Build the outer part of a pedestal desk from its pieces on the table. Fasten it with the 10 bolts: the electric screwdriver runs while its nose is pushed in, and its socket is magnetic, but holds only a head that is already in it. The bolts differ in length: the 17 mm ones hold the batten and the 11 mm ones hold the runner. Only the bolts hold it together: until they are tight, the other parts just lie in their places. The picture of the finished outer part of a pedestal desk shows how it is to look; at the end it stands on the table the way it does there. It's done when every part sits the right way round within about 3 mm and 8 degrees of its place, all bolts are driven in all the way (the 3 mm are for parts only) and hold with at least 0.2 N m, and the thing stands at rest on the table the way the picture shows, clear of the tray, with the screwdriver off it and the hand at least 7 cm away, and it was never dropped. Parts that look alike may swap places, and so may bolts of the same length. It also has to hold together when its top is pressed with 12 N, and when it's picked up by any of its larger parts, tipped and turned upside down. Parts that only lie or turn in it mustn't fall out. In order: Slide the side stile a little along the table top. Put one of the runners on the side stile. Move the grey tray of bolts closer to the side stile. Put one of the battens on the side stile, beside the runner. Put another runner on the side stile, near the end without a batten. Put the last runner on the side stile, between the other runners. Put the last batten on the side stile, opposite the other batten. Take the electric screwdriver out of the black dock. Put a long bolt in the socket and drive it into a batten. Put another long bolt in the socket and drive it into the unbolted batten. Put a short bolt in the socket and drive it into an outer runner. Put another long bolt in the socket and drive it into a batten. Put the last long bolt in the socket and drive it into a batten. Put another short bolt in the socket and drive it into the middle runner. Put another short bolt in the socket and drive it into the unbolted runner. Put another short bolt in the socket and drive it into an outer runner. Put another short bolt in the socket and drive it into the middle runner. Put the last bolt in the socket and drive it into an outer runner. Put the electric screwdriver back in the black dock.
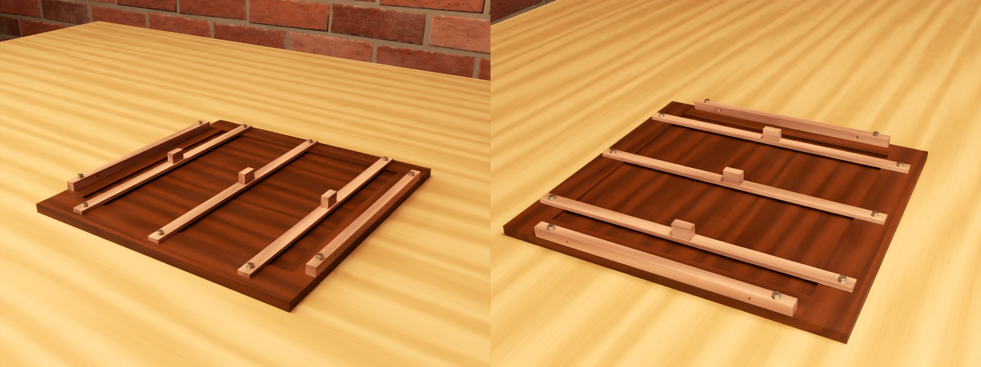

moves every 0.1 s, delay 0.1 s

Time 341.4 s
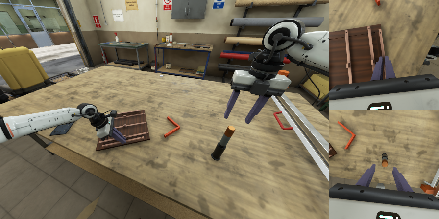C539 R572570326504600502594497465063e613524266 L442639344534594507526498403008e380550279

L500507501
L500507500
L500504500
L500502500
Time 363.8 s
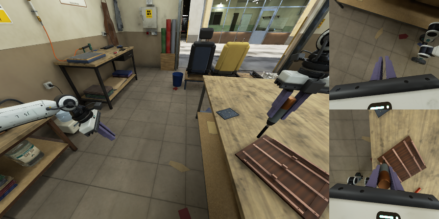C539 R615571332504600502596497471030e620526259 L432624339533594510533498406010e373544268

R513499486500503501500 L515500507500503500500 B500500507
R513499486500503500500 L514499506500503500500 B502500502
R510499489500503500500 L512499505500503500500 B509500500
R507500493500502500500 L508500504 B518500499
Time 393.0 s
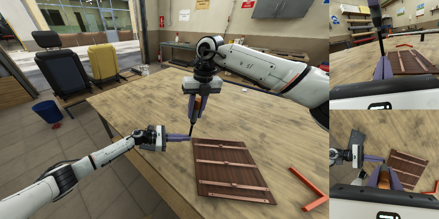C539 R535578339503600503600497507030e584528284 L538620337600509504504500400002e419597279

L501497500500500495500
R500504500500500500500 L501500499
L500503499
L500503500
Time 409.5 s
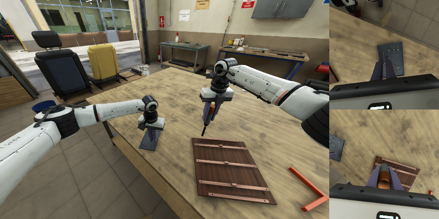C539 R559596354503600504600497507030e586537283 L485640349499600502402499521009e423558306

R500502500
R500502500 L500501499
R500501500 L500507497
R500502500 L499511496
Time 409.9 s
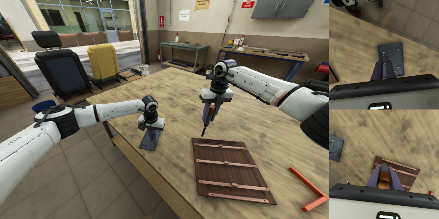C539 R559598354503600504600497507030e586537283 L485640349499600502402499521009e423558306

R500503500 L500510497
R500504500 L500508499
R500504500 L500506499
R500504500 L500504500
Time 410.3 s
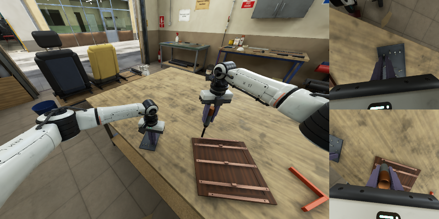C539 R559600354503600504600497507030e586538283 L485645348499600502402498521009e423560305

hold
hold
L500500500500499500503
L500500500500499500503
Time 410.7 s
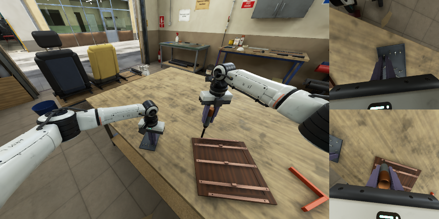C539 R559600354503600504600497507030e586539283 L485645348499600502402499520009e423561305

L500500500500500500503
L500500500500501500503
L500500500500500500497
hold
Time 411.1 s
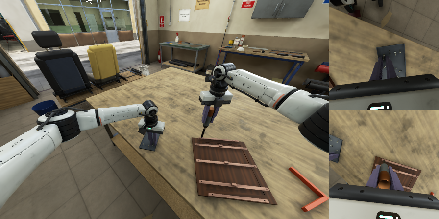C539 R559600354503600504600497507030e586539283 L485645348499600502402498520012e423561305

hold
hold
hold
hold
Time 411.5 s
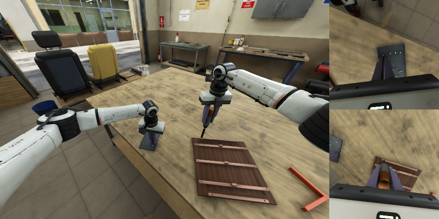C539 R559600354503600504600497507030e586539283 L485645348499600502402498520005e423561305

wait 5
R500500500 L500499499
R500503499 L499500498
R500505498 L499500497
R500507498 L500501497
R500508498 L500501497
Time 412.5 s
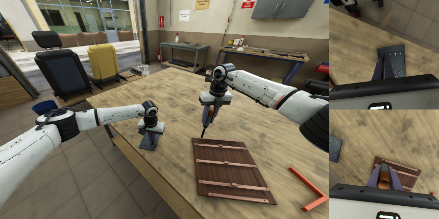C539 R559601354503600504600497507030e587539284 L485645347499600502402499520005e423561305

L500502499
L500502500500500500495
R500507498
hold
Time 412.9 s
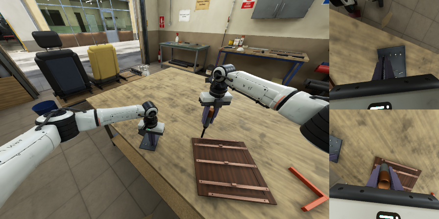C539 R559601354503600505600497507030e587539283 L485646346499600502402498520005e423561305

R501507498
hold
R501507499
hold
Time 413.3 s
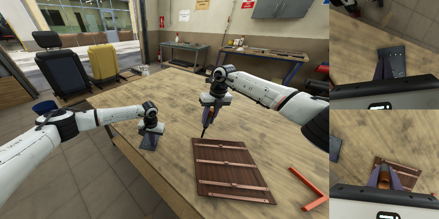C539 R559602354502600505600497507030e588539283 L485646346499600502402498520002e422561305

hold
R500507499
R500507500
hold
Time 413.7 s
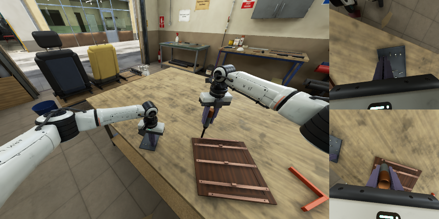C539 R559602354503600505600497507030e587540283 L485646346499600502402498520002e422561305

hold
L502499500
L504492500
R501507499 L508487501500498499500
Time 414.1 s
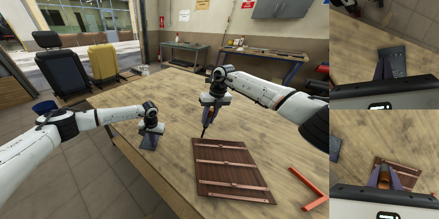C539 R559602354503600504600497507030e587540284 L485645346499600502402498520002e423561305

R501507498 L514488500500493494500
L518491498500487489500
L517495498499481485500
L515496499497479482500
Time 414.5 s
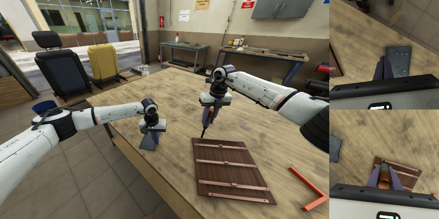C539 R559602354502600505600497507030e587540283 L492640346510599503401510505002e421560305

L516496499495479481500
L517496498494479481500
R500507498 L518496498493479481500
L518496498491480481500
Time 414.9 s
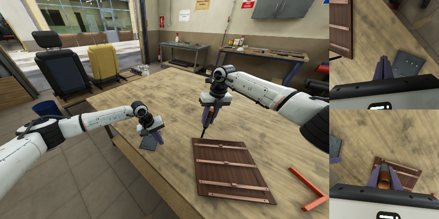C539 R559602354502600505600497507030e587540283 L499639344537593503411536472002e412565300

L519495498490481481500
L519495498489481481500
L520495498487482480500
R500507498 L520494498486484480500
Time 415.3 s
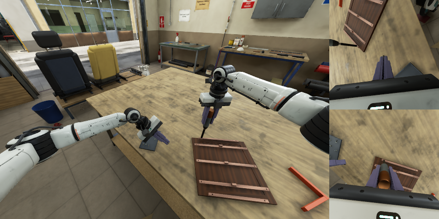C539 R559602354503600505600497507030e588540283 L508636343561579504438551441002e406571294

L520494498485485481500
L520495497484486481500
L519494497483487481500
R500505499 L519493498482488481500
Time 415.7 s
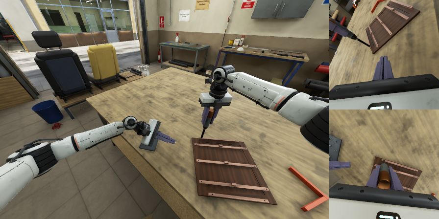C539 R559602354503600505600497507030e588540283 L517634341581558504469548418002e406579288

R500500500 L519493497481490480500
R500497501 L518494497481491480500
L518493497480492481500
L518492497480494481500
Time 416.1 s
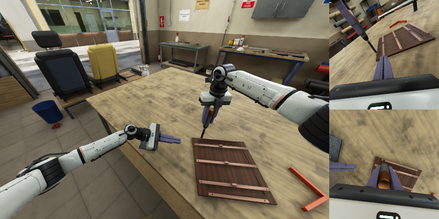C539 R559601354503600504600497507030e586539283 L526630339594533504495526404002e410590282

L516493497480496481500
L514494497484497485500
L513495499492498493500
L512496500
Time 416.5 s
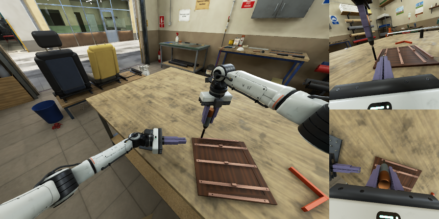C539 R559601354503600504600497507030e586539283 L533627337599510504503501400002e420599277

L509497500500500500500
L506498500
hold
L501500500
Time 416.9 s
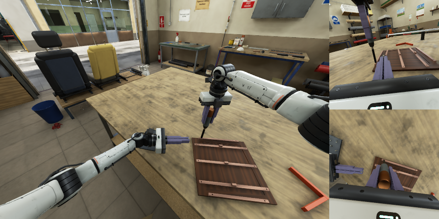C539 R559601354503600504600497507030e586539283 L537625338600509504504499400002e422599277

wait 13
R500501499
R500503499
R501505498
R501507498
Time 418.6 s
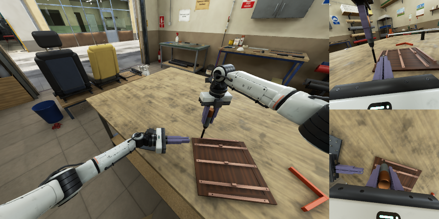C539 R559602354503600504600497507030e587539283 L537625338600509504504500400002e423599277

R501508499
R500507499
R500507498
hold
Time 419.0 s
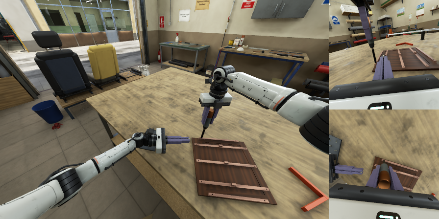C539 R559603354503600505600497507030e587540283 L537625338600509504504500400002e423599278

hold
hold
hold
hold
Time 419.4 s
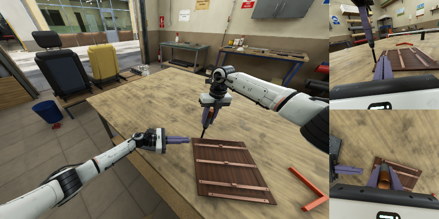C539 R559603354503600505600497507030e588540283 L537625338600509504504500400002e423599278

hold
R501507499
hold
hold
